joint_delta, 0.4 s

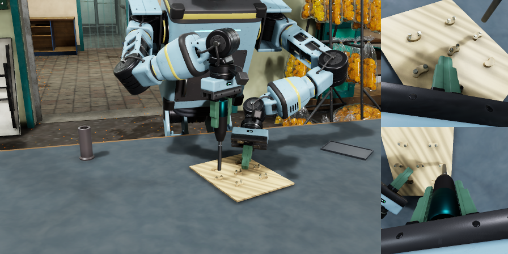R joints 95 16 -53 79 62 -114 20, 576 -121 184, 0 0 -100, 50 -87 0, 35. L joints 97 21 -113 105 0 -56 -85, 520 -21 22, 72 -41 -56, -50 -87 0, 0. Torso joints 412. Base. Camera 1534 -445 513, -92 23 -32, 24 97 0

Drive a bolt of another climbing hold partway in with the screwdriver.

R584466413372557568468490 L498498497494506504499500
